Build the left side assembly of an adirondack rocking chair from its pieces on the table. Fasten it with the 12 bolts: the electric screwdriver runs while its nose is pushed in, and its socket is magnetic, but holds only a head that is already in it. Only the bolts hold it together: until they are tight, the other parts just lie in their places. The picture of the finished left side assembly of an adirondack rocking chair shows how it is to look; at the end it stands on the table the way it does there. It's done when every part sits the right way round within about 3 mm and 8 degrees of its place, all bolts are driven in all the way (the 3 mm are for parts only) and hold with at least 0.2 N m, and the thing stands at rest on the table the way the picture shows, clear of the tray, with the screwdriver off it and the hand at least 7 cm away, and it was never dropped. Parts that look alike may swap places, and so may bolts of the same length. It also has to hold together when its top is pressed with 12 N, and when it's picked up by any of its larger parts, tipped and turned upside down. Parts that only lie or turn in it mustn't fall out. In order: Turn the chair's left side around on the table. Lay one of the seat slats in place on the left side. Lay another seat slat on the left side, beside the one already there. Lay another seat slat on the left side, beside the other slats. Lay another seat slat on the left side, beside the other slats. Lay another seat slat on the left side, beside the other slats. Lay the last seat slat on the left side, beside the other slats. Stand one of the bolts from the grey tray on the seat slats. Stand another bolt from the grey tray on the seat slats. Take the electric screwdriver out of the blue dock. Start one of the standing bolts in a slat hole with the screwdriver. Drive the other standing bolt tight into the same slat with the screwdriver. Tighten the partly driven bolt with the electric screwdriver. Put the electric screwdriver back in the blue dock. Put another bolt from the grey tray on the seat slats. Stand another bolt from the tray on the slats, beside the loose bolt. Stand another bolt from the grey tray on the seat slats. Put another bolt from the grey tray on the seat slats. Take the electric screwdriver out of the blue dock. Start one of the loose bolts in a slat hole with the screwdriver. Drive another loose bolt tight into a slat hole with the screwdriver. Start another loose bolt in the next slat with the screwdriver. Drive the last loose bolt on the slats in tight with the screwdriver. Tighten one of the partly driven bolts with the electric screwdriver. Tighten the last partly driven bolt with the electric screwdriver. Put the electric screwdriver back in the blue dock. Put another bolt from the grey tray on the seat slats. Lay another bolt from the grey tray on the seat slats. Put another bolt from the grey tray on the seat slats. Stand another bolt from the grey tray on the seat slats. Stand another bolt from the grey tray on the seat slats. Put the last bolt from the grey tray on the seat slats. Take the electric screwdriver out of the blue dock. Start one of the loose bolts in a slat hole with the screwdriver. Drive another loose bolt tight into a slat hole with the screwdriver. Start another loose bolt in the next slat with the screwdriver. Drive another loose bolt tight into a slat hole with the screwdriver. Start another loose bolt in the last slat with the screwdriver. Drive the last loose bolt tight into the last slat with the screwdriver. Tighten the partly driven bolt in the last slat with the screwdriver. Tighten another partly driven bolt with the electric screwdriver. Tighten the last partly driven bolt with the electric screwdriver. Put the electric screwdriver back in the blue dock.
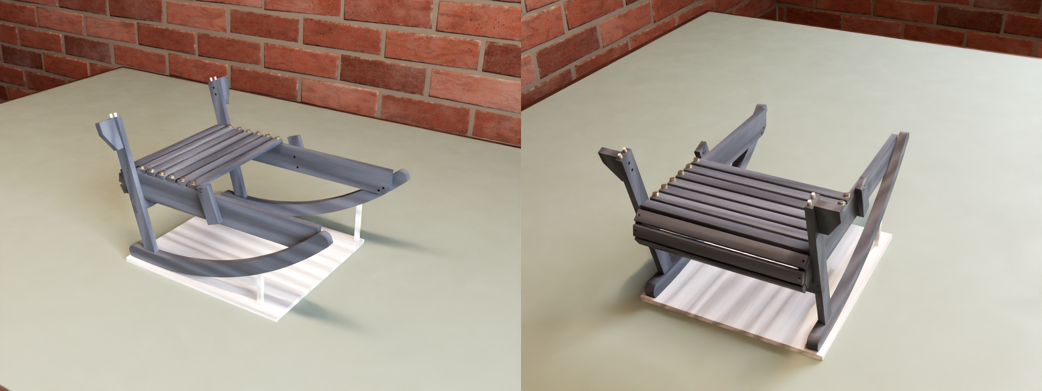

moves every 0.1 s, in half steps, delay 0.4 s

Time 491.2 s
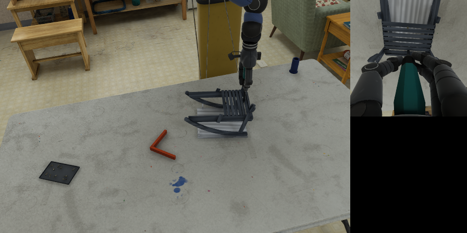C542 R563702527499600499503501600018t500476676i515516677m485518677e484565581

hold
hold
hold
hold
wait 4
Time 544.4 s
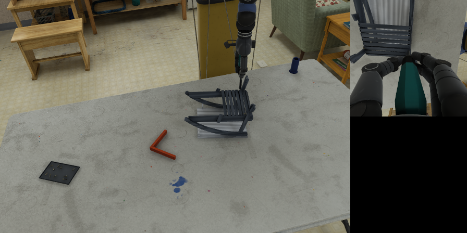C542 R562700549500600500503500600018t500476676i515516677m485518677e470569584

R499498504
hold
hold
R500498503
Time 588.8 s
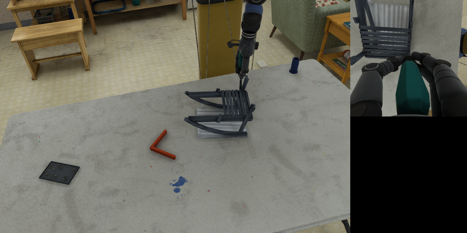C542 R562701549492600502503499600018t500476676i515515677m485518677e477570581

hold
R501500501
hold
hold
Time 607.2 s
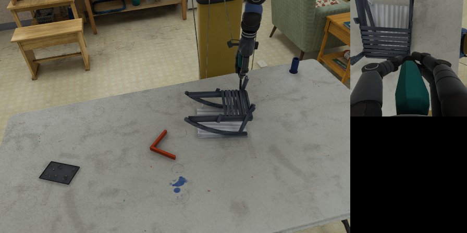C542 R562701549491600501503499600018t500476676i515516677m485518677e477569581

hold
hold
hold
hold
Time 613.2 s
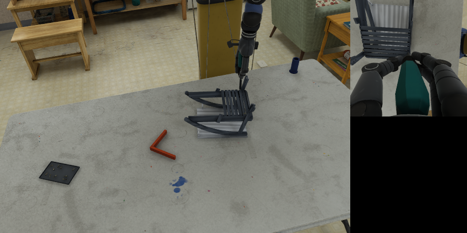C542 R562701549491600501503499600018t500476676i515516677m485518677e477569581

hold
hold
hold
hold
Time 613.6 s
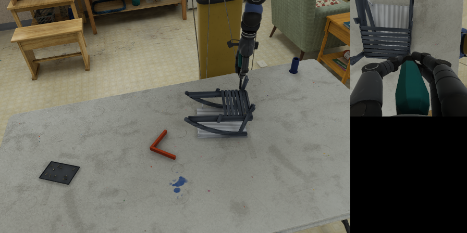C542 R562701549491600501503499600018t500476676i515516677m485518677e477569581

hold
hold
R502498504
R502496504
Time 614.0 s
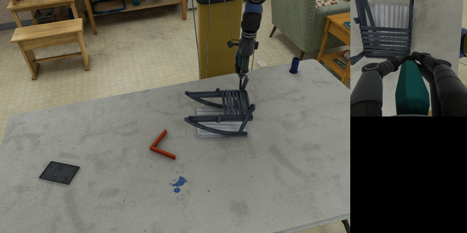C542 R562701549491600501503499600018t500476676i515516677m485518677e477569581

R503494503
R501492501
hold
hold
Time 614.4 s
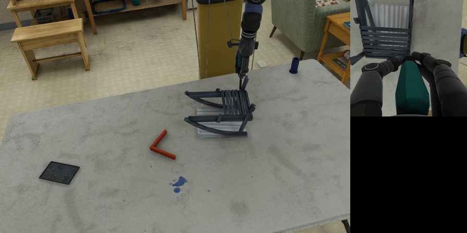C542 R562700549491600501503499600018t500476676i515516677m485518677e477569581

hold
hold
hold
hold
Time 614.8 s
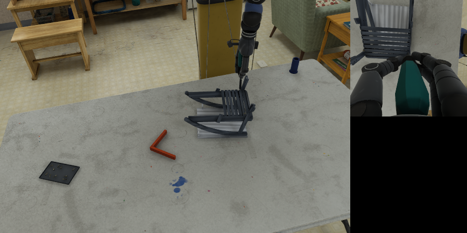C542 R562700549491600501503499600018t500476676i515516677m485518677e477569581

hold
hold
hold
hold
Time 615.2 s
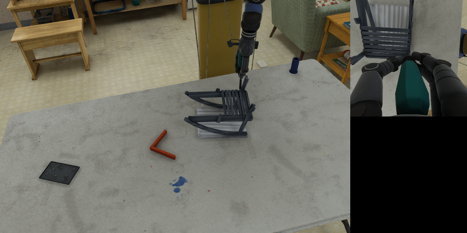C542 R562700549491600501503499600018t500476676i515516677m485518677e477569581

hold
hold
hold
hold
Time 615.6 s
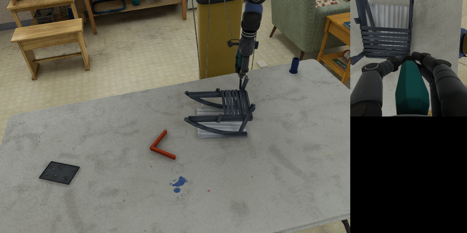C542 R562700549491600501503499600018t500476676i515516677m485518677e477569581

hold
hold
hold
hold
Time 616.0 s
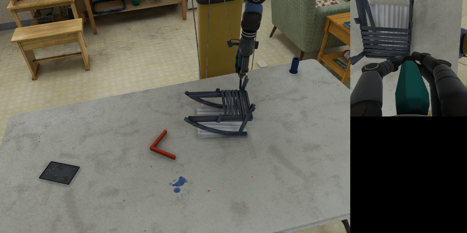C542 R562700549491600501503499600018t500476676i515516677m485518677e477569581

hold
hold
hold
hold
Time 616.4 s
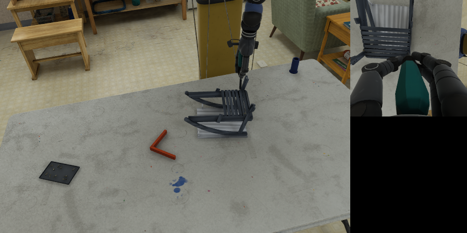C542 R562700549491600501503499600018t500476676i515516677m485518677e477569581

hold
hold
hold
hold
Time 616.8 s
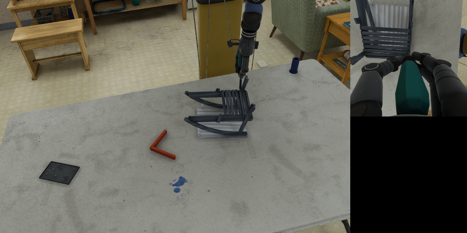C542 R562700549491600501503499600018t500476676i515516677m485518677e477569581

hold
hold
hold
Ri500483493
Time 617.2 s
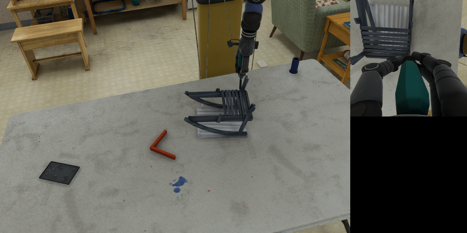C542 R562700549491600501503499600018t500476676i515516677m485518677e477569581

hold
hold
hold
hold
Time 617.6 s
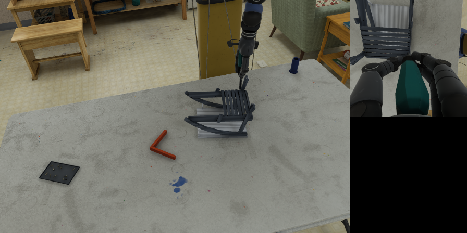C542 R562700549491600501503499600018t500476676i515516677m485518677e477569581

hold
hold
hold
hold
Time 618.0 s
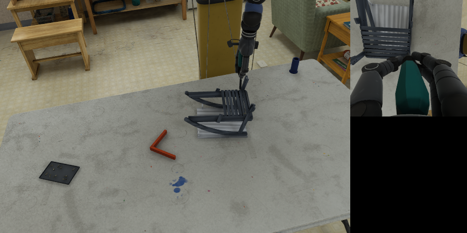C542 R562700549491600501503499600018t500476676i515516677m485518677e477569581

hold
hold
hold
hold
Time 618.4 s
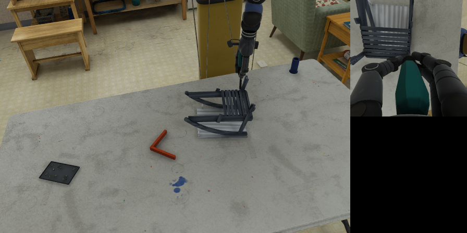C542 R562700549491600501503499600018t500476676i515516677m485518677e477569581

hold
hold
hold
hold
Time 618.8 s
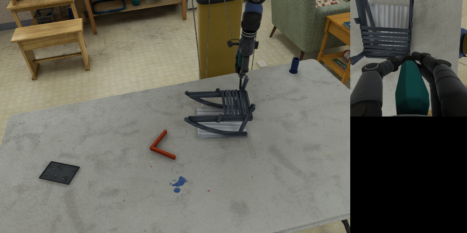C542 R562700549491600501503499600018t500476676i515516677m485518677e477569581

hold
hold
hold
hold
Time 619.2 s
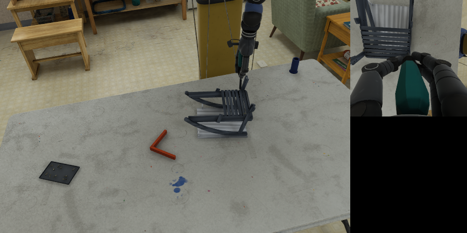C542 R562700549491600501503499600018t500476676i515516677m485518677e477569581

hold
hold
hold
hold
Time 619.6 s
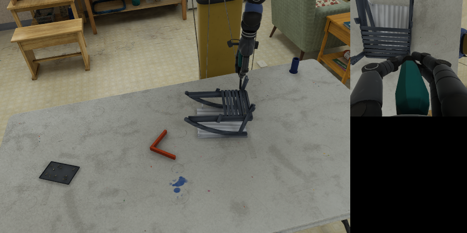C542 R562700549491600501503499600018t500476676i515516677m485518677e477569581

hold
hold
hold
hold
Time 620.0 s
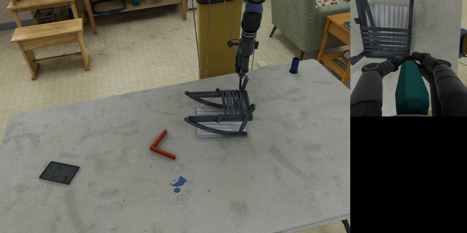C542 R562700549491600501503499600018t500476676i515516677m485518677e478569581

hold
hold
hold
hold
hold
hold
hold
hold
hold
Ri500483492
hold
hold
hold
hold
hold
hold
hold
hold
hold
hold
hold
hold
hold
hold
hold
hold
hold
hold
hold
hold
hold
hold
hold
hold
hold
hold
hold
hold
hold
hold
hold
hold
hold
hold
hold
hold
hold
hold
hold
hold
hold
Rt500521491
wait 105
R502494504
R502492504t500521492
hold
hold
hold
R500494503
hold
hold
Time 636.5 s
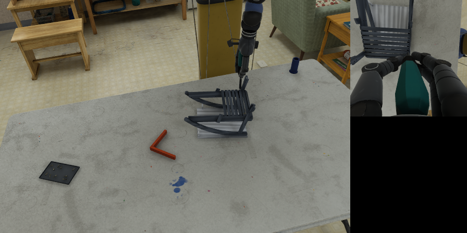C542 R562700549491600501503499600018t500476676i515516677m485518677e477569581

R501494501
R499494501
hold
hold
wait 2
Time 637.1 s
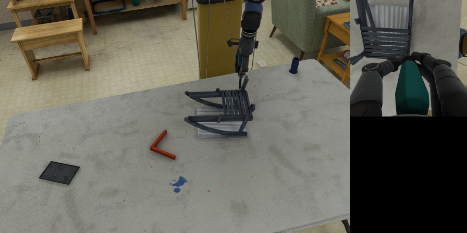C542 R561699549491600501503499600018t500476676i515516677m485518677e477569581

hold
hold
hold
R502496504
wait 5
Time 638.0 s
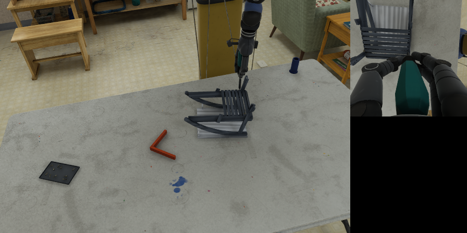C542 R561700549491600501503499600018t500476676i515516677m485518677e477569582

hold
hold
hold
hold
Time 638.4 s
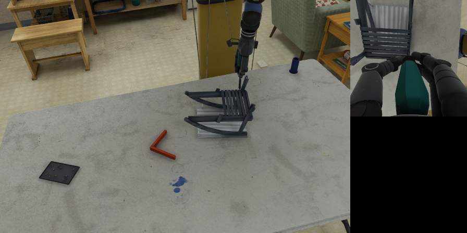C542 R561700549491600501503499600018t500476676i515516677m485518677e477569582

hold
hold
hold
hold
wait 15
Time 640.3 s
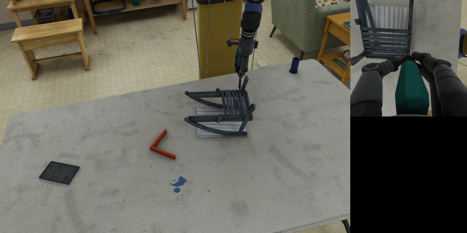C542 R561700549491600501503499600018t500476676i515516677m485518677e477569582

hold
hold
hold
hold
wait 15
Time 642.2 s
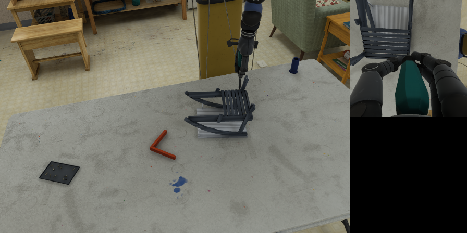C542 R561700549491600501503499600018t500476676i515516677m485518677e477569582

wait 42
R503496503
R504496501499500501500
hold
R504496504500500503500
R503498503
R503500503499500501500
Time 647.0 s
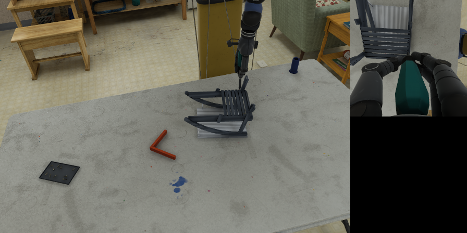C542 R561700549491600501503499600018t500476676i515516677m485518677e477569581

hold
R502498504
R502498504
R502498504
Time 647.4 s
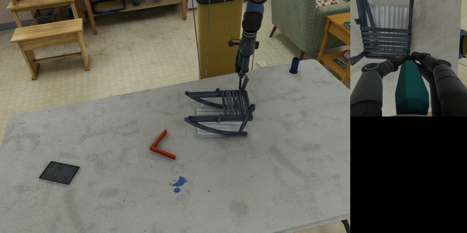C542 R562700549490599501503499600018t500476676i515516677m485518677e479569581

hold
R500498503
hold
R499498501
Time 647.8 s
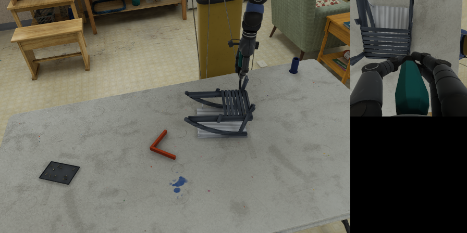C542 R562700549489599501503500600018t500476676i515516677m485518677e479569581

hold
R501498501
hold
R503498503
hold
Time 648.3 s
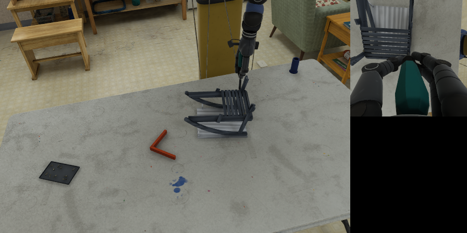C542 R561700549490599501503500600018t500476676i515516677m485518677e479569581

hold
R502498504
hold
hold
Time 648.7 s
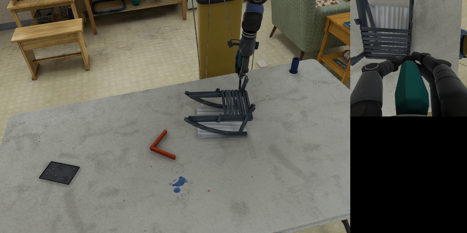C542 R562700549490599501503499600018t500476676i515516677m485518677e479569581

hold
hold
R501498501
hold
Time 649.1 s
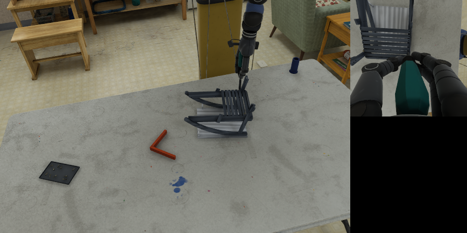C542 R562700549489599501503500600018t500476676i515515677m485518677e479569581

hold
hold
hold
hold
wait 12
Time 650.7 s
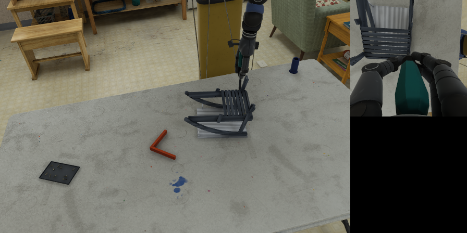C542 R562700549490599501503499600018t500476676i515516677m485518677e479569581

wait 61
R502500504
R502502504
R502504504
hold
R500502503
R500504503
hold
hold
hold
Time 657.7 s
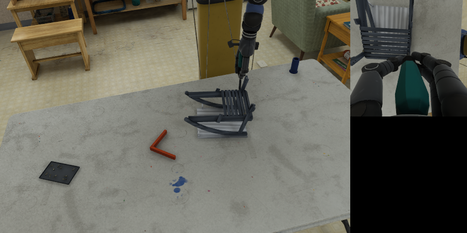C542 R562701549489599501503500600018t500476676i515515677m485518677e479570581

hold
hold
hold
hold
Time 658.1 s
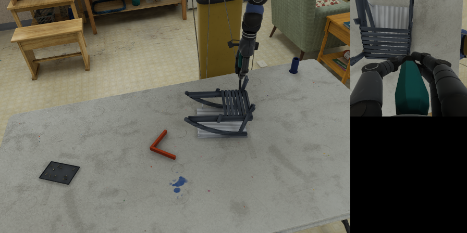C542 R562701549490599501503500600018t500476676i515515677m485518677e479570581

R502502504
R503504503
hold
hold
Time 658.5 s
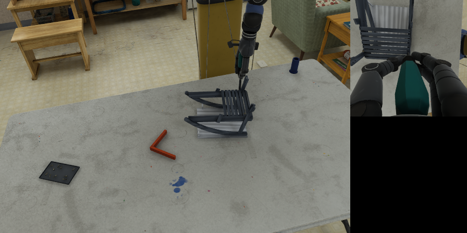C542 R562701549490599501503500600018t500476676i515515677m485518677e479570581

R500502503
hold
hold
hold
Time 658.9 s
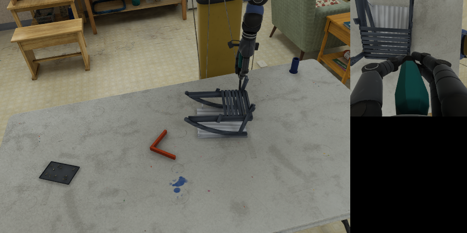C542 R562702549489599501503500600018t500476676i515515677m485518677e479570581

R502504504
hold
hold
R501502501
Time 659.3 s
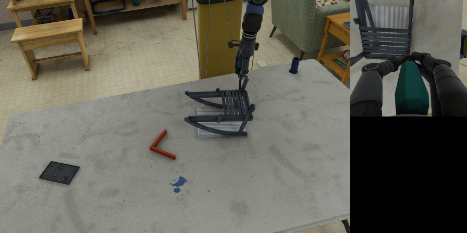C542 R562702549489599501503500600018t500476676i515515677m485518677e479570581

hold
R500502503t500521491
hold
hold
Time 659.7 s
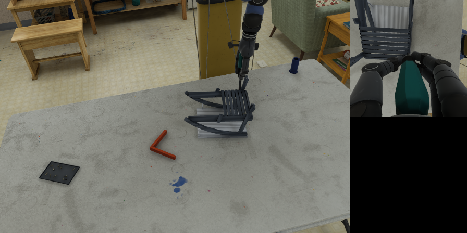C542 R562702549489599501503500600018t500476676i515515677m485518677e479570581

hold
R502502504
hold
R500504503
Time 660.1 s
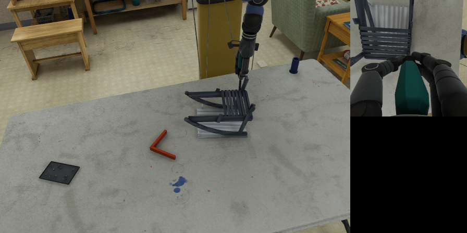C542 R562702549490599501503499600018t500476676i515515677m485518677e479570581

hold
hold
hold
hold
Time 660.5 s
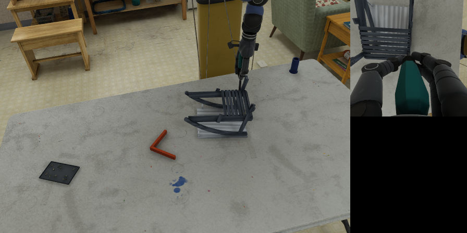C542 R562702549490599501503500600018t500476676i515515677m485518677e479570581

R503504503
hold
hold
hold
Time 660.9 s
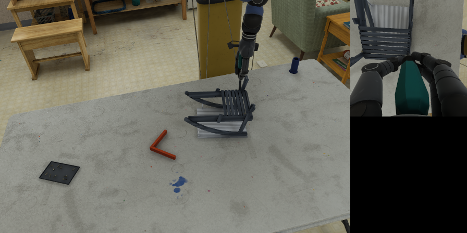C542 R562702549490599501503500600018t500476676i515515677m485518677e479571581

hold
hold
hold
hold
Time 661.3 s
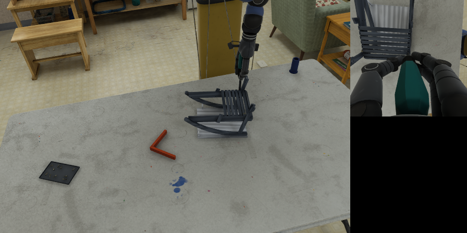C542 R562703549489599501503500600018t500476676i515515677m485518677e479571581

hold
hold
hold
hold
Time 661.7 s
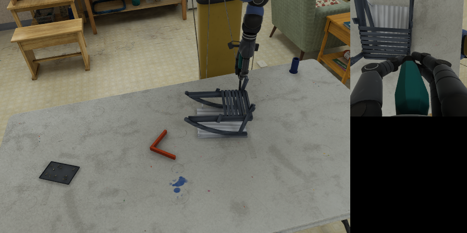C542 R562703549489599501503500600018t500476676i515515677m485518677e479571581

hold
hold
hold
hold
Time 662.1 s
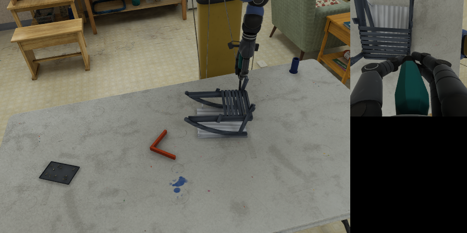C542 R562703549489599501503500600018t500476676i515515677m485518677e480571581

hold
hold
hold
hold
